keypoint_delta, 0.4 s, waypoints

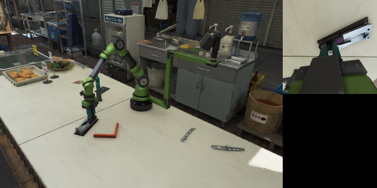R -314 731 1138, 0 100 -1, -56 -1 -83, 18. Camera 785, 0 45 89, 100 -1 0

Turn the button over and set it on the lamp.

R500504500496500495503500505
